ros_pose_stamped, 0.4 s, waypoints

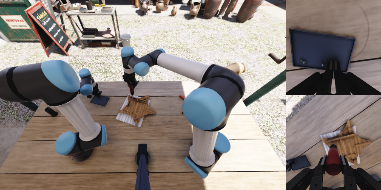R 471 83 211, -2 0 -100, -57 -82 1, 34. L 507 412 29, 0 0 -100, 16 99 0, 2. Camera -87 -1 855, 59 0 -81, -1 -100 0
right_pose: {position: {x: 0.4712, y: 0.0834, z: 0.2112}, orientation: {x: 0.954, y: -0.300, z: -0.010, w: 0.002}}
right_gripper: {position: 0.0342}
left_pose: {position: {x: 0.5070, y: 0.4116, z: 0.0285}, orientation: {x: -0.079, y: -0.997, z: 0.000, w: 0.000}}
left_gripper: {position: 0.0018}

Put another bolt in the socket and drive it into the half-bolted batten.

right_pose: {position: {x: 0.4702, y: 0.0824, z: 0.2062}, orientation: {x: 0.954, y: -0.301, z: -0.002, w: 0.000}}
right_gripper: {position: 0.0000}
left_pose: {position: {x: 0.5014, y: 0.4007, z: 0.0492}, orientation: {x: -0.043, y: -0.999, z: 0.014, w: -0.001}}
left_gripper: {position: 0.0002}
